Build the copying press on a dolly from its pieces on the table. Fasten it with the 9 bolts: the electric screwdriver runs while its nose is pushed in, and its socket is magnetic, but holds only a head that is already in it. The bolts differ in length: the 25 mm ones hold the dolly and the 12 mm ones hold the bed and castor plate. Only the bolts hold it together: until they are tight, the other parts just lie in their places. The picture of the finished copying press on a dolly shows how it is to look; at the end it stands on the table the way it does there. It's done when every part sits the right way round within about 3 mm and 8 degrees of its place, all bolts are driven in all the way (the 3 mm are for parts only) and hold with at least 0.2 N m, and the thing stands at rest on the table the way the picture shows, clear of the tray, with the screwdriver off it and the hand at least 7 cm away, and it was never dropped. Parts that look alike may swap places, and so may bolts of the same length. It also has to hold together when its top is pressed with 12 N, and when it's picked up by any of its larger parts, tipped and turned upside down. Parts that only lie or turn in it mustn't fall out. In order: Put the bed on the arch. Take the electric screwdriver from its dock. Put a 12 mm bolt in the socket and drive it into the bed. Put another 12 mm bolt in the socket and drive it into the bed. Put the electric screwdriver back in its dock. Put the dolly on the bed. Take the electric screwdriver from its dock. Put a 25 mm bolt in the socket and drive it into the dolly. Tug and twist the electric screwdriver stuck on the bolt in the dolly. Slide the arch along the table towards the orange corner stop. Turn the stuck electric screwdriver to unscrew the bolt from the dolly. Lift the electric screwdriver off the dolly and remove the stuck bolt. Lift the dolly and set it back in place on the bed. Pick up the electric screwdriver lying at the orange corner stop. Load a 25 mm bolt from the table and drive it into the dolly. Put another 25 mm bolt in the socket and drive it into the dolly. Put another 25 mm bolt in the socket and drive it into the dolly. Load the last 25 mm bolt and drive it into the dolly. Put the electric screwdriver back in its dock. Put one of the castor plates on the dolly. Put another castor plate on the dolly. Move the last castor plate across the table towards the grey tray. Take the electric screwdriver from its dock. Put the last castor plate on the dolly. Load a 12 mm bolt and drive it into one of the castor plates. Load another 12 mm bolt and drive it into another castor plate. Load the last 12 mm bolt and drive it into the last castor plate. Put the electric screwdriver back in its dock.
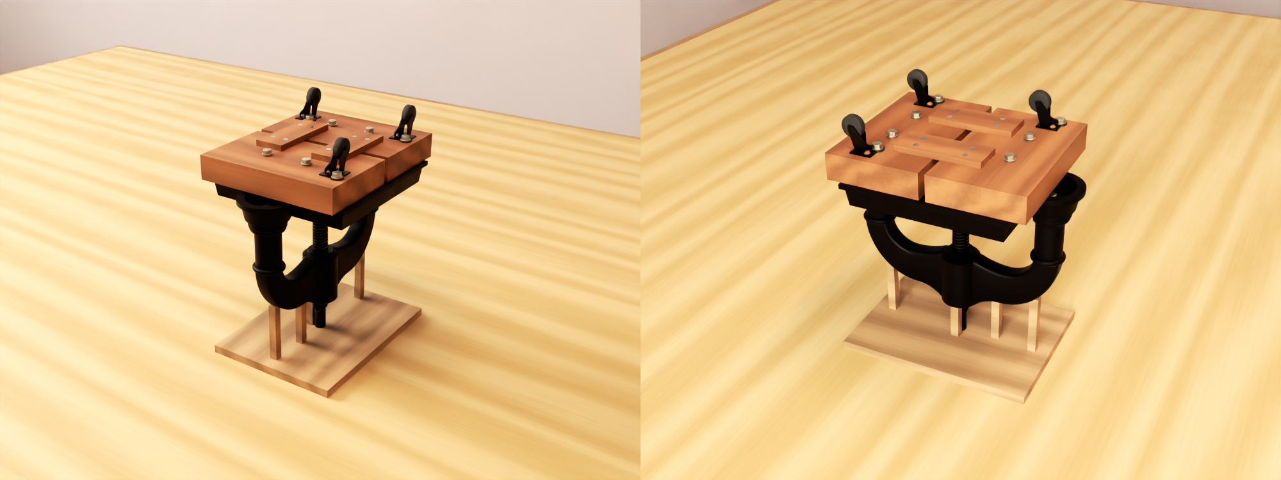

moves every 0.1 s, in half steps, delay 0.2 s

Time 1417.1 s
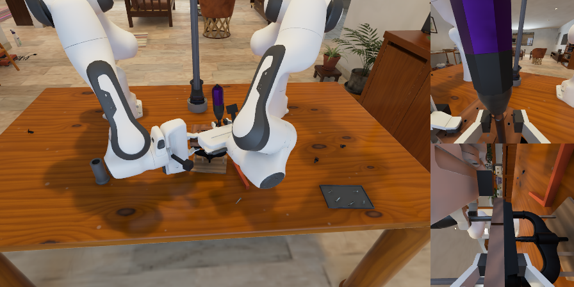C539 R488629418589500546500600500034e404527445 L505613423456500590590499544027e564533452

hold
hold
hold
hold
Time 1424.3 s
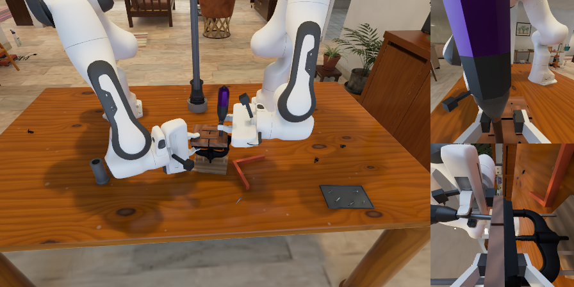C539 R489629418589500546500600500034e404528445 L505612421401500513513498599028e570510477

L500500500496536501500
L501500501499536501500
L500500503499536501500
L500500503496534501500
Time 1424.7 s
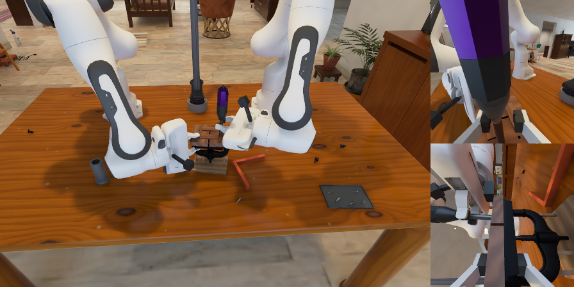C539 R489629418589500546500600500034e404528445 L505612422408500538538501592028e571514470

L501500501496534501500
L503500503499536501500
L503500503499536501500
L500500503496536501500
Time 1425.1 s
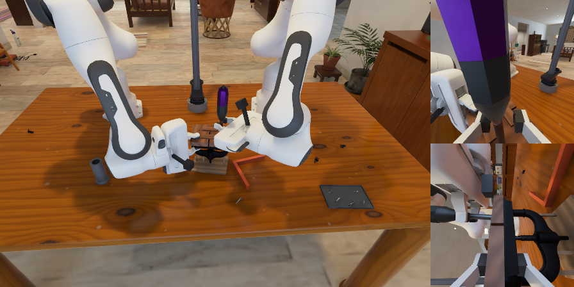C539 R489629418589500546500600500034e404528445 L505612422421501561561503579028e570520463

L500500500496536501500
L499500501499536501500
L501500501499534501500
L500500503499528501500e479524485
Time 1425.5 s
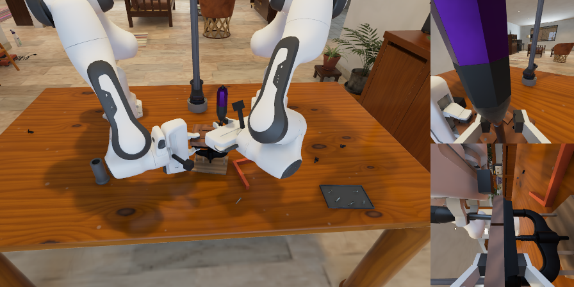C539 R489629418589500546500600500033e404528445 L506612423440502580580505560028e568526457

L500500500499520501500
hold
hold
L500500500500500500500
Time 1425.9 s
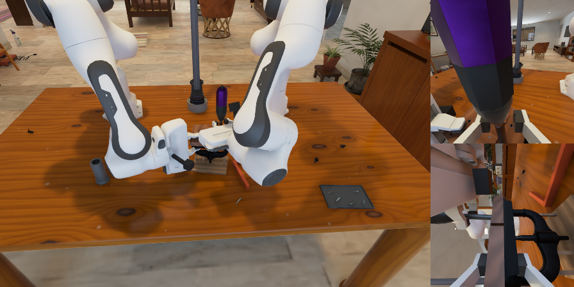C539 R489629418589500546500600500033e404528445 L506612423456503590590506544028e564532453

hold
hold
hold
hold
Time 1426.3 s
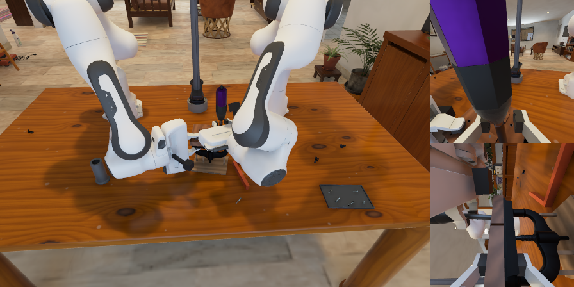C539 R489629418589500546500600500034e404528445 L506612423456503590590506544028e564532453

hold
hold
hold
hold
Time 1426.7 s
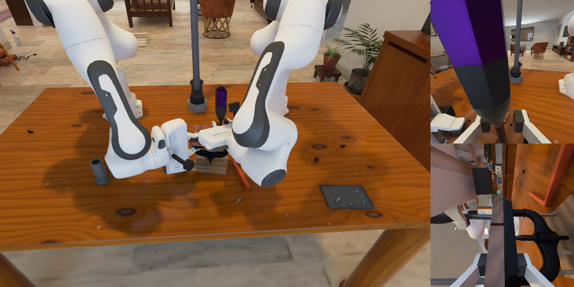C539 R489629418589500546500600500034e404528445 L506612423456503590590506544028e564532453

hold
hold
hold
hold
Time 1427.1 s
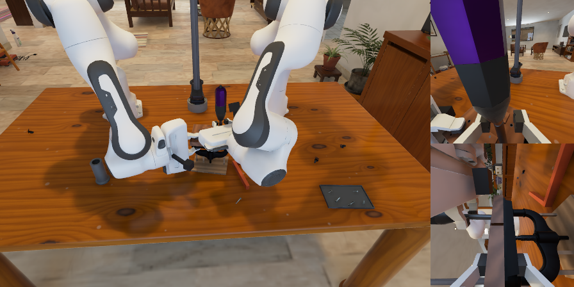C539 R489629418589500546500600500034e404527445 L506612423456503590590506544028e564532453

hold
hold
hold
hold
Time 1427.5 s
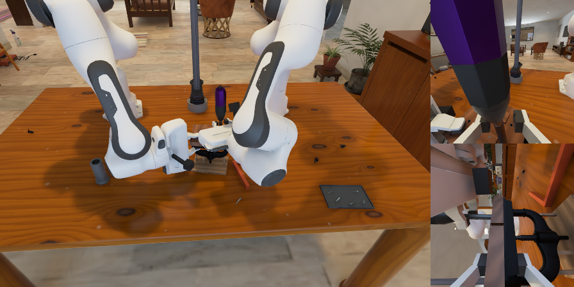C539 R489629418589500546500600500034e404527445 L506612423456503590590506544028e564532453

hold
hold
hold
hold
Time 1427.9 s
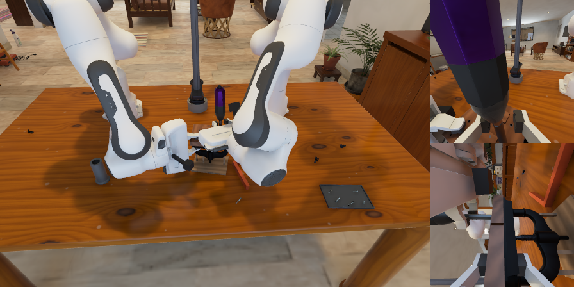C539 R489629418589500546500600500033e404527445 L506612423456503590590506544028e564532453

hold
hold
hold
hold
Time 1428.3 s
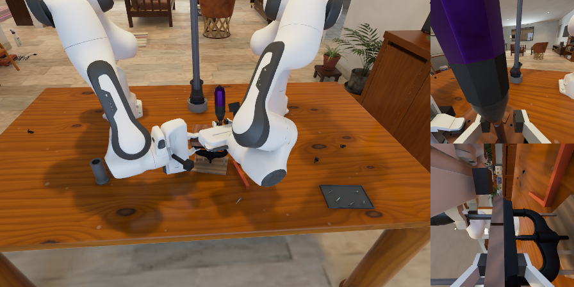C539 R489629418589500546500600500034e404527445 L506612423456503590590506544028e564532453

hold
hold
hold
hold
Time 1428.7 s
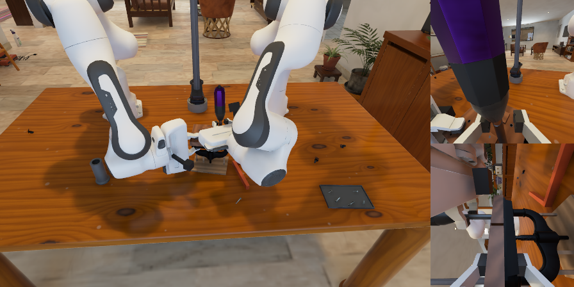C539 R488629418589500546500600500034e404528445 L506612423456503590590506544028e564532453

hold
hold
hold
hold
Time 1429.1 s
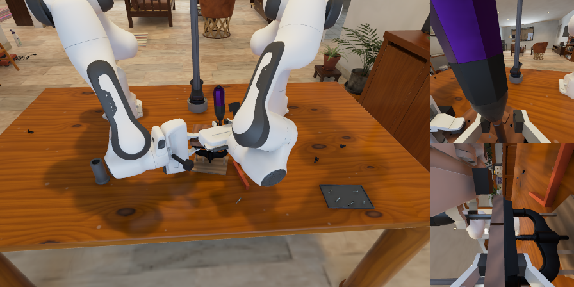C539 R488629418589500546500600500034e404527445 L506612423456503590590506544028e564532453

hold
hold
hold
hold
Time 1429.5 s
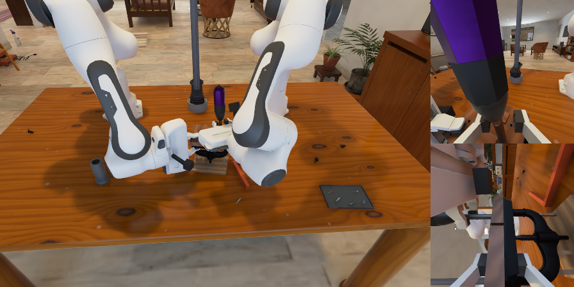C539 R488629418589500546500600500033e404527445 L506612423456503590590506544028e564532453

hold
hold
hold
hold
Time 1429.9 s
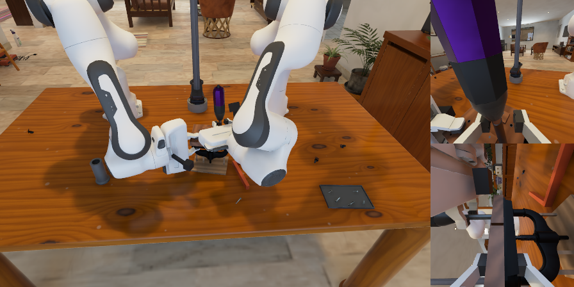C539 R488629418589500546500600500033e404527445 L506612423456503590590506544028e564532453

hold
hold
L500500497504500493500
L499500490511500483472
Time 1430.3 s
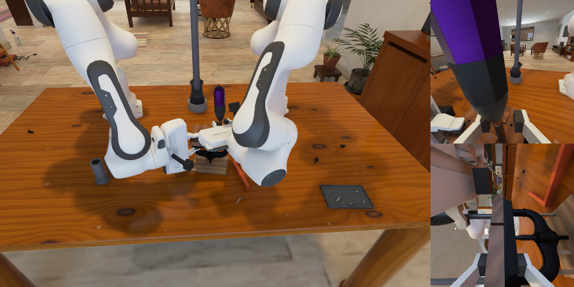C539 R488629418589500546500600500034e404527445 L506612423456503590590506544028e564532453

L500500489510500484500
L500500494504500493500
hold
L501500499500500500500
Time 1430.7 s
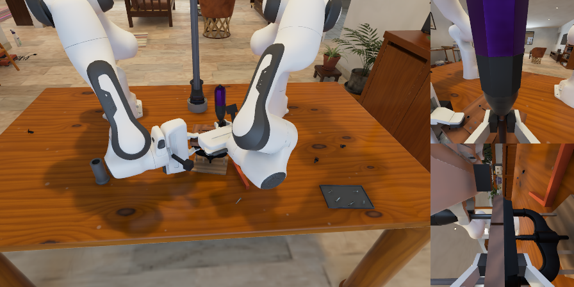C539 R488629418589500545500600500034e404527445 L506612421456502590590495544010e563533452

hold
L501500499
L501500499500492503500
L501500499499486501500
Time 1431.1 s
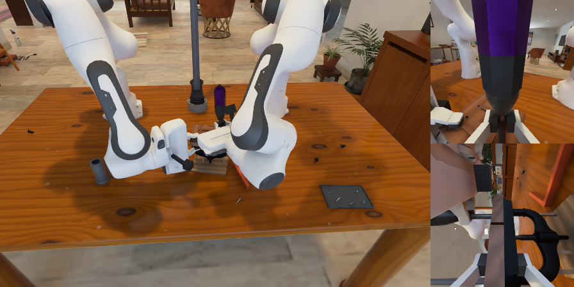C539 R488629418589500545500600500034e404527445 L506612421457502590590494543010e563534452

L500500500497478503500
L501500499497468503500
L501500499499462501500
L501500499499468501500
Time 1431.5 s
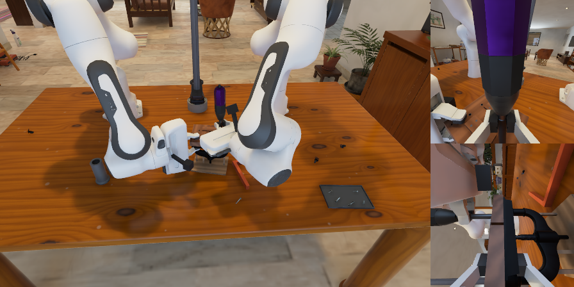C539 R488629418589500546500600500034e404527445 L505612421447501585584494553010e564531453

L500500500497466500500
L501500501499462501500
L501500501499464501500
L501500501497464500500
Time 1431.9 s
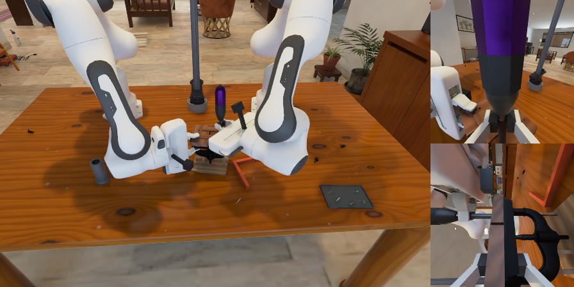C539 R488629418589500545500600500033e404527445 L505612421426502567567495574010e568524459

L503500500499464499500
L503500500500464500500
L503500500500466500500
L503500500497464500500
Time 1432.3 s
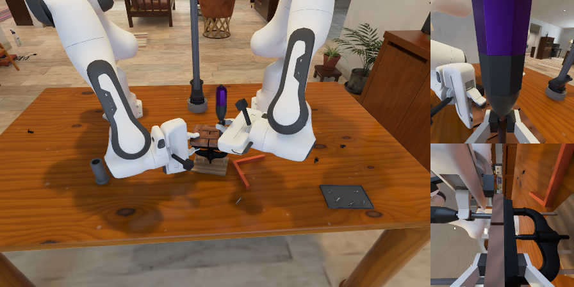C539 R488629418589500546500600499034e404527445 L505612420411501545545495589010e570517466

L503500500497462500500
L503500503500464500500
L503500503499466499500
L503500503499466499500
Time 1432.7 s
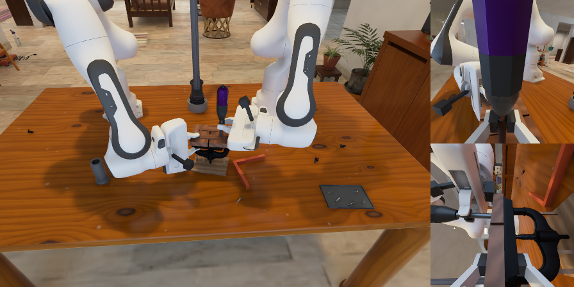C539 R488629418589501546500600499033e404527445 L505612419401501516516495599010e570511474

L503502503500464497500
L503502503500464500500
L501502504500468497500
L500502506501468499500
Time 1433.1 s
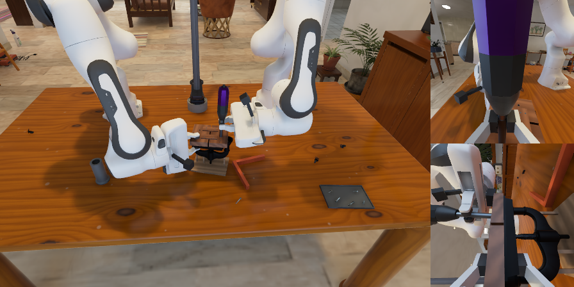C539 R489629418589501546500600499034e404527445 L505612419400501492492495600010e569508480

L500502506501466499500
L500500506499464499500
L500500506500472497500
L500502506501478499500
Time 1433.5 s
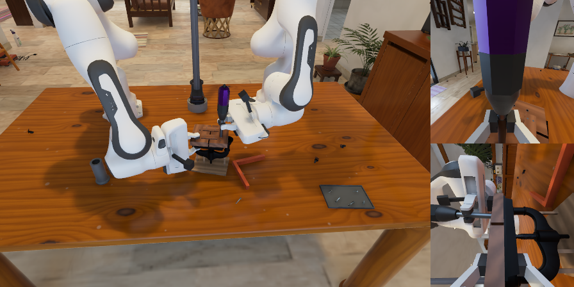C539 R489629418589500546500600499033e404527445 L505612419406501466466495594010e568504486

L500502506500484500500
L500502506499494499518
hold
hold
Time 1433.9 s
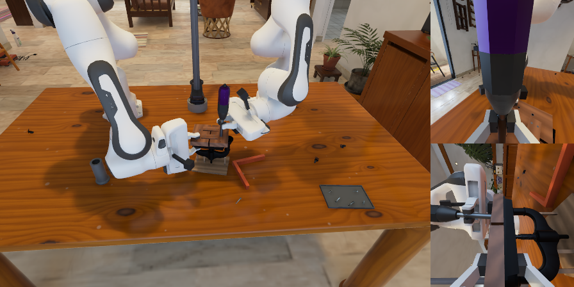C539 R489629418589500546500600499034e404528445 L506612419412502453453495588010e566503491

hold
hold
L500498500500504500500
L500498500499510501500
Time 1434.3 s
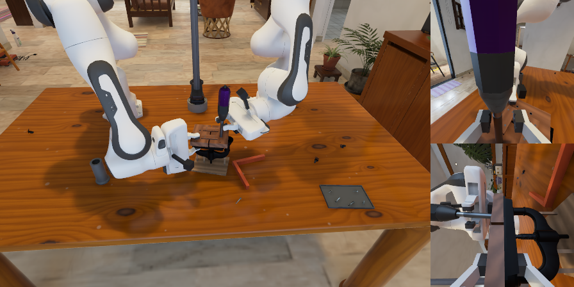C539 R489629418589500546500600500034e404528445 L506612419411502454454495588028e566503491

L500500500497520500500
L499502501497530500500
L499500501497534500500
L500498503497536500500
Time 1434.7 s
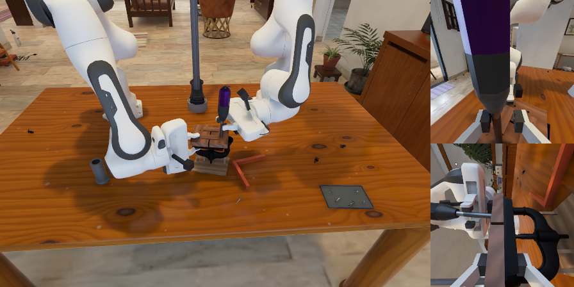C539 R489629418589500545500600500034e404528445 L505612419407501463463496593028e567503489

L501498501497536500500
L501500501497536500500
L500500503496536501500
L500500503496536501500
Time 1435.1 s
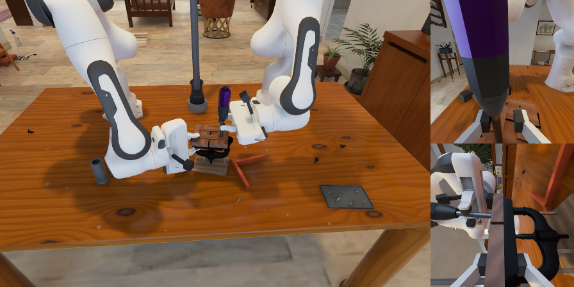C539 R489629418589500545500600500034e404528445 L505612420401501489489498599028e569506483

L500500503497536500500
L499500501497536500500
L500500503499536501500
L500500503499534501500
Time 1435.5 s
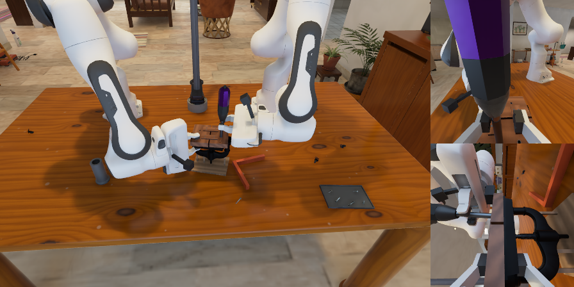C539 R489629418589500546500600500034e404528445 L505612421401501516516500599028e570510476

L500500503496534501500
L500500503496536501500
L500500503497536500500
L500500503497536500500
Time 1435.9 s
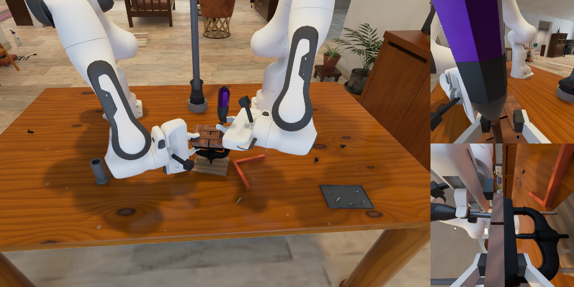C539 R489629418589500546500600500033e404528445 L505612421409501542542503591028e570515469

L500500503496536501500
L501502501499534501500
L501500501499534501500
L501500501497536500500
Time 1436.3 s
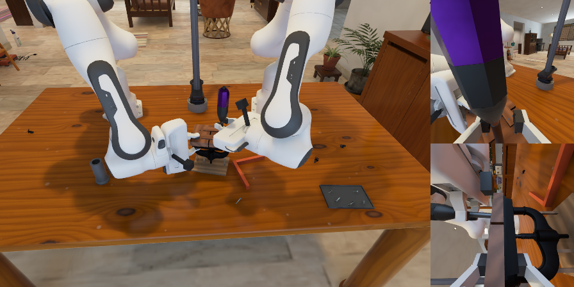C539 R489629418589500546500600500034e404527445 L506612422426502567567505574028e569522461

L501500501496536501500
L501502501499536501500
L501500501499530501500
L500500500497524500500
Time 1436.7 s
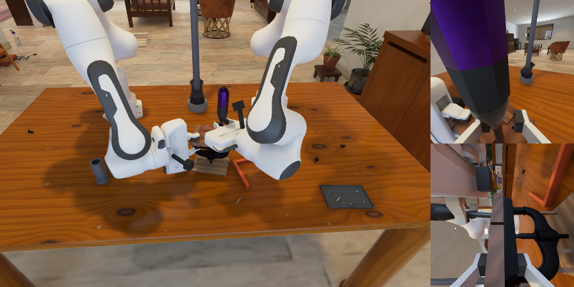C539 R489629418589500546500600500034e404528445 L506612422443503582582506557028e567527457

L500500500497514500500
hold
hold
hold
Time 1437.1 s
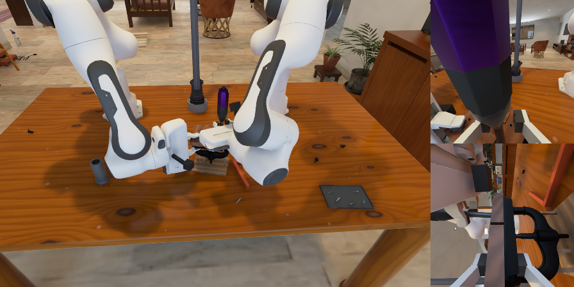C539 R489629418589500546500600500034e404528445 L507612422456505590590507544028e564532453

hold
hold
hold
hold
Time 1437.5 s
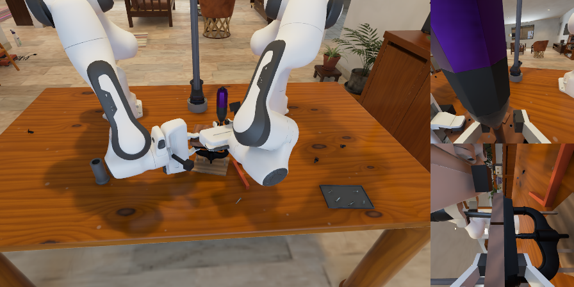C539 R489629418589500546500600500034e404528445 L506612422456505590590507544028e564532453

hold
hold
hold
hold
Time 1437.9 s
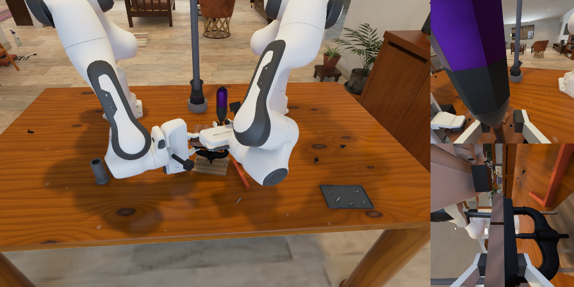C539 R489629418589500546500600500033e404528445 L506612422456505590590507544028e564532453

hold
hold
hold
hold
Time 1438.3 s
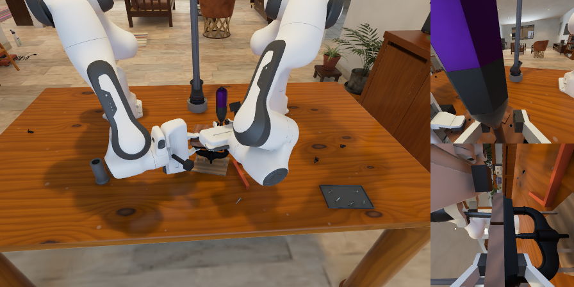C539 R489629418589500545500600500033e404527445 L506612422456505590590507544028e564532453

hold
hold
hold
hold
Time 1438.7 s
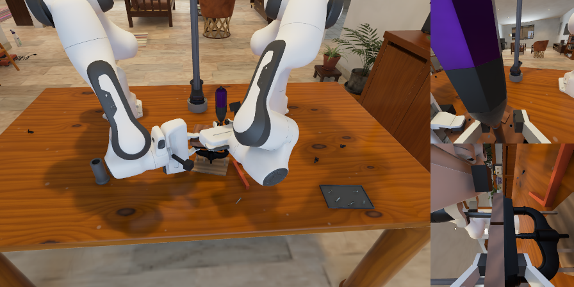C539 R488629418589500545500600500034e404528445 L506612422456505590590507544028e564532453

hold
hold
hold
hold
